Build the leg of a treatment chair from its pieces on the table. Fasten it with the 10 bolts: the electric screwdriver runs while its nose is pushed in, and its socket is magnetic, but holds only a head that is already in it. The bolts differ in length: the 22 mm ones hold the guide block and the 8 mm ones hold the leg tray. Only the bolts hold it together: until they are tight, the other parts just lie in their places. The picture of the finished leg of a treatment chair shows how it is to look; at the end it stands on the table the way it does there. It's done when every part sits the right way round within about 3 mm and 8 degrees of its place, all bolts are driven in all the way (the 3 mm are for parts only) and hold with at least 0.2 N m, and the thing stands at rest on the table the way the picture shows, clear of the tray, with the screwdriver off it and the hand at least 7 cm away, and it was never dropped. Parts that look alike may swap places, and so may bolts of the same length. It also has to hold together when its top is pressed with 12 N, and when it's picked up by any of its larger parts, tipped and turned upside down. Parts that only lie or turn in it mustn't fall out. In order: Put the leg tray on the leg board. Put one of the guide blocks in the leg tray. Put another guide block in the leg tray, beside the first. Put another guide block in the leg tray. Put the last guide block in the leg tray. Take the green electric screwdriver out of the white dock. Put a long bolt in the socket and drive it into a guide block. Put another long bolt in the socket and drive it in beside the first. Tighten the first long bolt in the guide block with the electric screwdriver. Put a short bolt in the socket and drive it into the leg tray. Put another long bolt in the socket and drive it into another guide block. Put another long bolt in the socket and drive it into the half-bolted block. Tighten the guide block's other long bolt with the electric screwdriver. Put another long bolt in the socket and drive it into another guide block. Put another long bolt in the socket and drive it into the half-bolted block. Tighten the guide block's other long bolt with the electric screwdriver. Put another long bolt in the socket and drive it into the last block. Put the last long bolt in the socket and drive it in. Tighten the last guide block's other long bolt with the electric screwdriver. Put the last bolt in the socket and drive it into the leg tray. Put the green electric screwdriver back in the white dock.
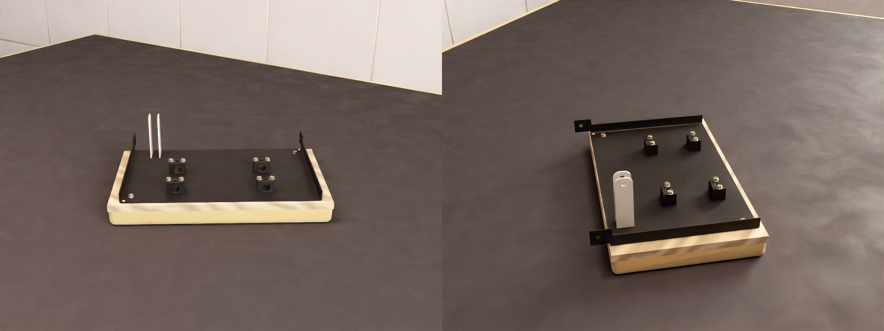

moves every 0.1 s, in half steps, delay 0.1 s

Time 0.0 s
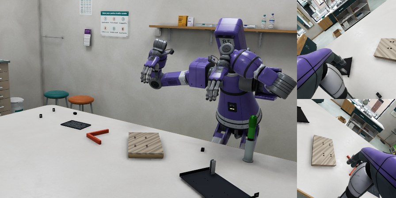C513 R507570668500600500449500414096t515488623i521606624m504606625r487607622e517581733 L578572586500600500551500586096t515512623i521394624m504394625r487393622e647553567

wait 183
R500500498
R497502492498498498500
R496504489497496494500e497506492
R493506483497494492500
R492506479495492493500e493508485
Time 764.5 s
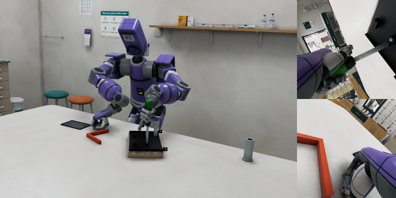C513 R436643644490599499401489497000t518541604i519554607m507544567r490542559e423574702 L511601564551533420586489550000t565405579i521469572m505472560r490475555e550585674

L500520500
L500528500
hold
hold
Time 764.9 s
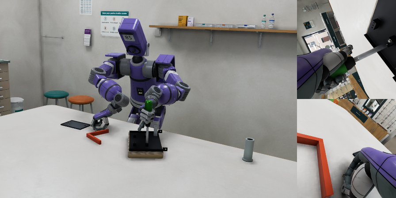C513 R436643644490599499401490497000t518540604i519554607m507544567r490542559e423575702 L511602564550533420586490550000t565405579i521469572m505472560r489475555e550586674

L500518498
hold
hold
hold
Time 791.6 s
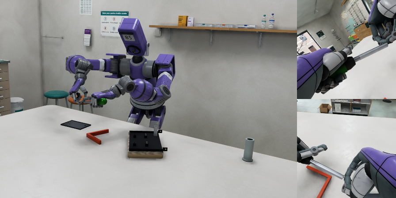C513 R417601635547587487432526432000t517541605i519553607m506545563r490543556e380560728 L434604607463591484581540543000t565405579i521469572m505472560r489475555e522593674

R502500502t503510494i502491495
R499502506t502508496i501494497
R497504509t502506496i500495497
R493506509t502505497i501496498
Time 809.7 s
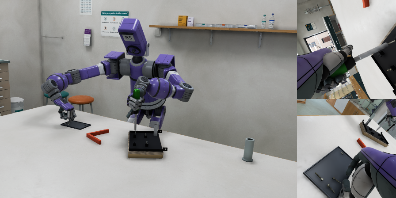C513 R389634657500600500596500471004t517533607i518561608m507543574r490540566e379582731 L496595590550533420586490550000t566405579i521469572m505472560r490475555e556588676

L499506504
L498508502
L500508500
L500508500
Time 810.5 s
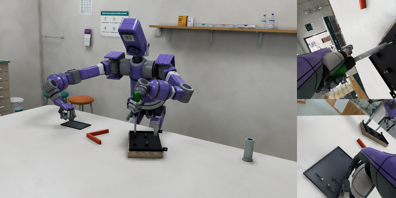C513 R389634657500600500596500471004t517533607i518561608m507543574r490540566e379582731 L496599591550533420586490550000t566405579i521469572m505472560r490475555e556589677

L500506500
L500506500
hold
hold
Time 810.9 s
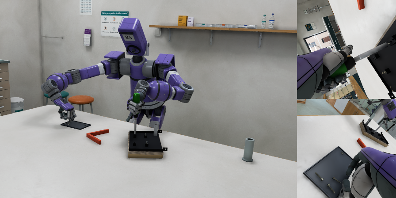C513 R389634657500600500596500471004t517533607i518561608m507543574r490540566e379581731 L496600591550533420586490550000t566405579i521469572m505472560r490475555e556589677

hold
hold
hold
hold
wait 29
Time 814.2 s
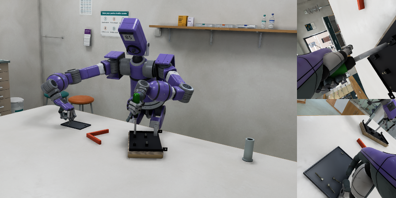C513 R389634657500600500596500471004t517533607i518561608m507543574r490540566e379581731 L496600591550533420586490550000t566405579i521469572m505472560r490475555e556589677

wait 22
L500502500
L500506500
L500510500
L500514500
L500516500
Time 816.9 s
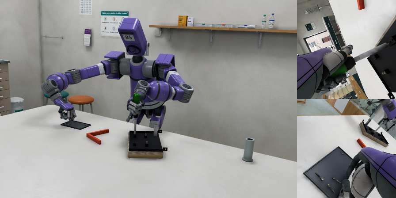C513 R389634657500600500596500471004t517533607i518561608m507543574r490540566e379581731 L496600591550533420586490550000t566405579i521469572m505472560r490475555e556589677

hold
hold
hold
hold
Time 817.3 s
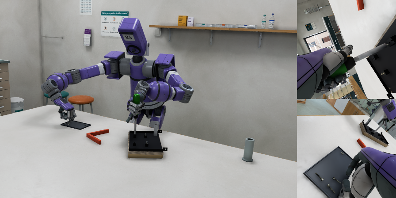C513 R389634657500600500596500471004t517533607i518561608m507543574r490540566e379581731 L496601591550533420586490550000t565405579i521469572m505472560r489475555e556590677

hold
hold
hold
hold
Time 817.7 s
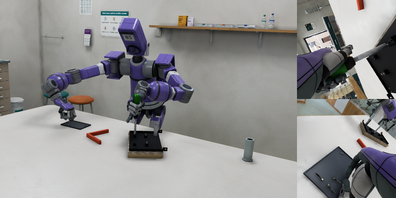C513 R389634657500600500596500471004t517533607i518561608m507543574r490540566e379581731 L496601591550534420586490550000t566405579i521469572m505472560r489475555e556590677

hold
hold
hold
hold
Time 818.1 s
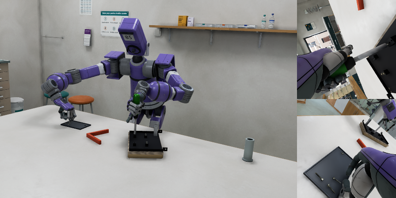C513 R389634657500600500596500471004t517533607i518561608m507543574r490540566e379581731 L496601591550534420586490550000t566405579i521469572m505472560r489475555e556590677

hold
hold
hold
hold
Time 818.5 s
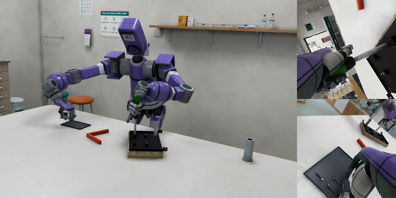C513 R389634657500600500596500471004t517533607i518561608m507543574r490540566e379581731 L496601591550534420586490550000t566405579i521469572m505472560r489475555e556590677

hold
hold
hold
hold
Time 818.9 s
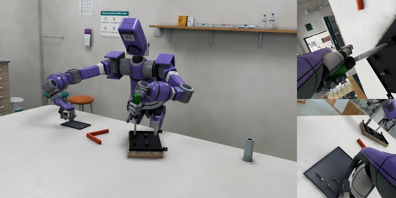C513 R389634657500600500596500471004t517533607i518561608m507543574r490540566e379581731 L496601591550533420586490550000t566405579i521469572m505472560r489475555e556590677

hold
hold
hold
hold
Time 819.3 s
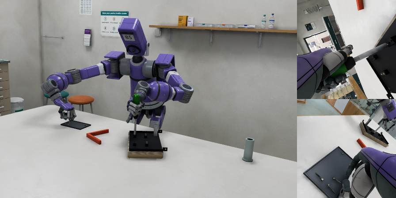C513 R389634657500600500596500471004t517533607i518561608m507543574r490540566e379581731 L496601591550533420586490550000t566405579i521469572m505472560r489475555e556590677

hold
hold
hold
hold
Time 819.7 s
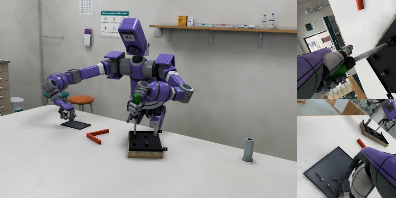C513 R389634657500600500596500471004t517533607i518561608m507543574r490540566e379581731 L496601591550533420586490550000t566405579i521469572m505472560r489475555e556590677

hold
hold
hold
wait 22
R500508502
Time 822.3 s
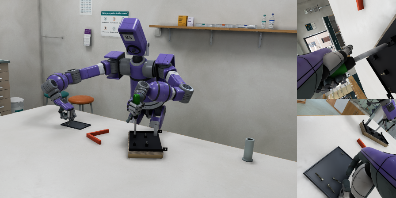C513 R389634657500600500596500471004t517533607i518561608m507543574r490540566e379581731 L496601591550533420586490550000t566405579i521469572m505472560r489475555e556590677

R501518508500498500500
R502528512
R502534512
R502532510
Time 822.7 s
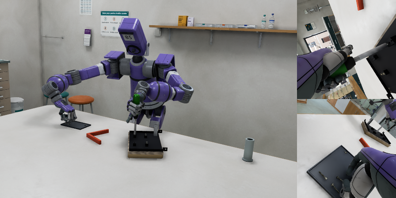C513 R389637659500600500596500472004t517533607i518561608m507543574r490540566e378583733 L496601591550533420586490550000t566405579i521469572m505472560r489475555e556590677

R499524506e499504504
R498516502
R500510498
hold
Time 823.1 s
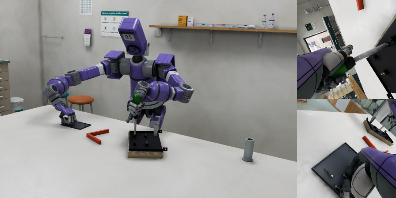C513 R389642660500600500596500472004t517533606i518560607m507543574r490540566e378584734 L496601591550533420586490550000t566405579i521469572m505472560r489475555e556589677

R500508500
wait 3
Ri499501502
Rt501500500
hold
Ri499502502
hold
Rt500502501i500499502
Rt500502499i500499500
Rt500504498i501497499m500500498r500500498
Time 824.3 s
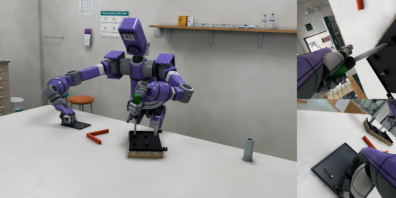C513 R389642660500600500596500472001t518535606i518559607m507543574r490540566e378585734 L496601591550533420586490550000t566405579i521469572m505472560r489475555e556590677

Rt500506497i501495498m500500497r500500497
R498506500m500500497r500500497
Ri500497499m500500497r500500497
R500500500500500500500i500498500m500500497r500500497 L500500500500500500500
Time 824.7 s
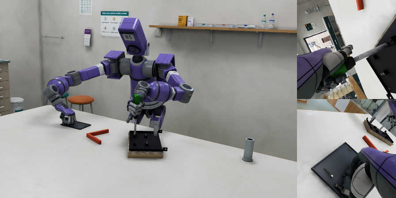C513 R389642660500600500596500472000t518540604i519555605m507543570r490540562e378585734 L496601591550533420586490550000t566405579i521469572m505472560r489475555e556590677

Rt500501500m500500497r500500497
Rt500502500i500497500m500500497r500501497
Rt500503500m500500497r500501497
Rt500504499m500500497
